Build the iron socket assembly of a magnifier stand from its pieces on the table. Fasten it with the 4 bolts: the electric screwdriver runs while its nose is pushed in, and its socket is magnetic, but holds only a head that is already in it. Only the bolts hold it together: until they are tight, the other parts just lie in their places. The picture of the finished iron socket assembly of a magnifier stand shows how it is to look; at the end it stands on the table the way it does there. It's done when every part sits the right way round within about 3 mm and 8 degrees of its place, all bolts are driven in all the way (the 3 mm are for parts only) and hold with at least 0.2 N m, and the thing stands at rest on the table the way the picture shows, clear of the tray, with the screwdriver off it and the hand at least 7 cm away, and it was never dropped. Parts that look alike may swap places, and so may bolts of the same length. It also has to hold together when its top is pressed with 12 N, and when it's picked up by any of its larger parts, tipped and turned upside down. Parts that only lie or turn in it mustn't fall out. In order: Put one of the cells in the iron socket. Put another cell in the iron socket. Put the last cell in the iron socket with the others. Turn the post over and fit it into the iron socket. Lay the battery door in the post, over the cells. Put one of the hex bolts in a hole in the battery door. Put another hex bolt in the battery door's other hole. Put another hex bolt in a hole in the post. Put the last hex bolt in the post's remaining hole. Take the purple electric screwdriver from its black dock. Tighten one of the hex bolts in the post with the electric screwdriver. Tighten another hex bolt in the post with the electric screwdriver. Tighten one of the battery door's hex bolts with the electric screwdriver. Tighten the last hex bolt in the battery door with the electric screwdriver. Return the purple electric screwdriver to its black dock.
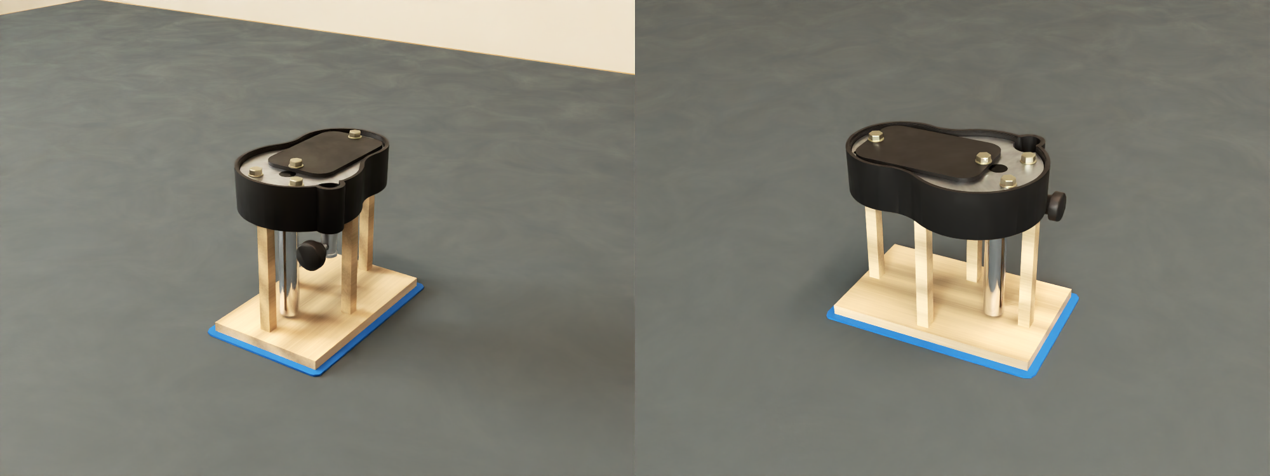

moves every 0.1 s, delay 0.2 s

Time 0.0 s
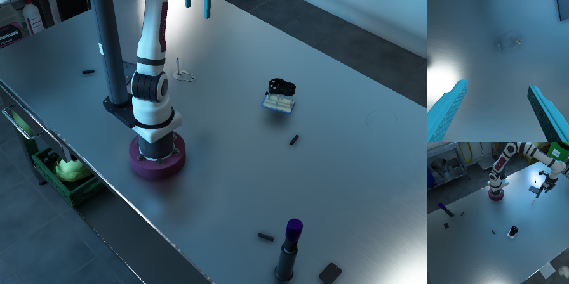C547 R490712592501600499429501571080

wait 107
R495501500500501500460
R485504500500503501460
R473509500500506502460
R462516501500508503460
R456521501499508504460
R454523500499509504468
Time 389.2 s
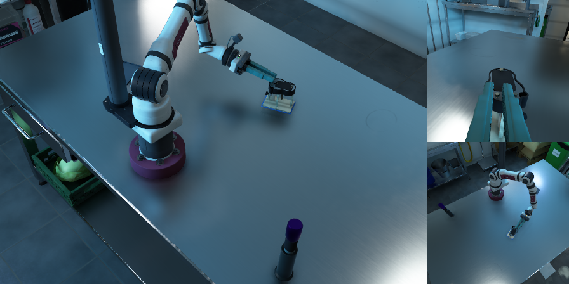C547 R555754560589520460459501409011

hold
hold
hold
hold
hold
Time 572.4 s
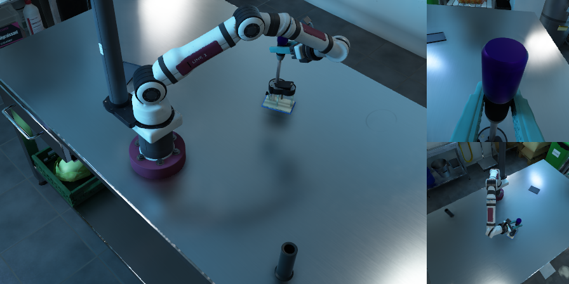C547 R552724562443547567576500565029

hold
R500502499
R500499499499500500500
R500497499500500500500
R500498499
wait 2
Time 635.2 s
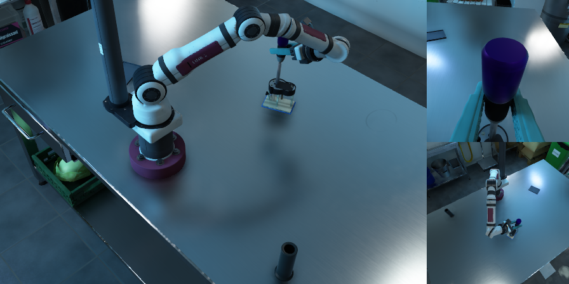C547 R553725562443548567576501565029

hold
hold
hold
hold
hold
hold
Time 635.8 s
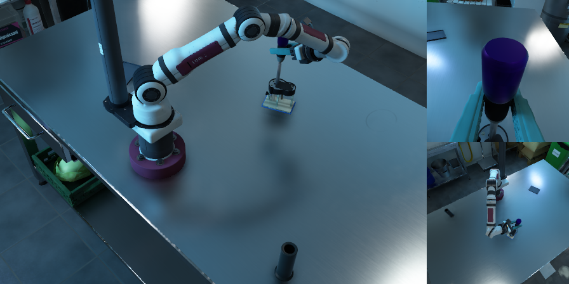C547 R553725562443548567576501565029

hold
hold
hold
hold
hold
hold
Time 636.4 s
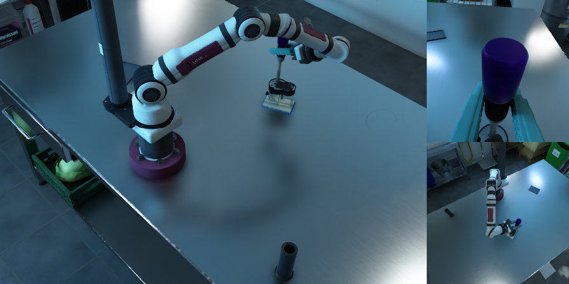C547 R553725562443548567576501565029

hold
hold
hold
hold
hold
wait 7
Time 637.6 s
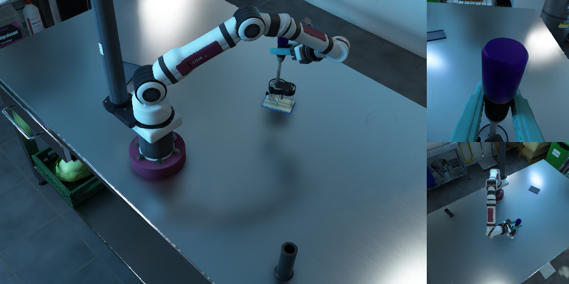C547 R553725562443548567576501565029

hold
hold
hold
hold
hold
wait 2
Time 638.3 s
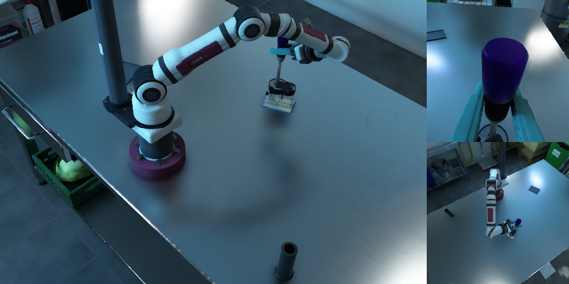C547 R553725562443548567576501565029

hold
hold
hold
hold
hold
hold
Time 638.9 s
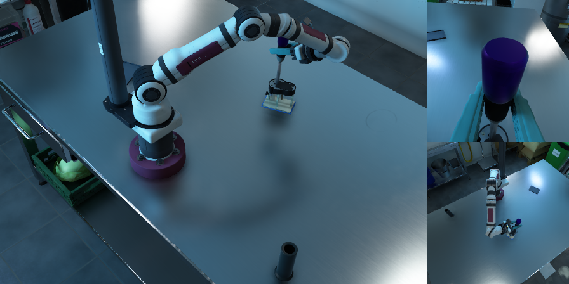C547 R553725562443548567576501565029

hold
hold
R499503500500499499500
R499500500500497500500
R500497500500497500500
R500498500500498500500
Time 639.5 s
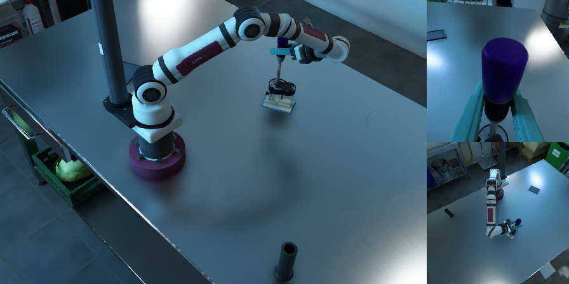C547 R553725561443548567576501565029

hold
hold
hold
hold
R500500500
R500498500500499500500
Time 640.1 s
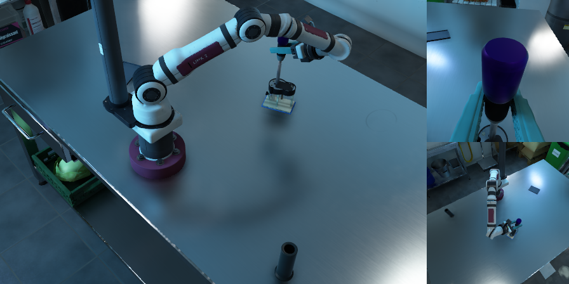C547 R553724561441548565574501567029

R500495500500497500500
R500493500500497500500
hold
hold
hold
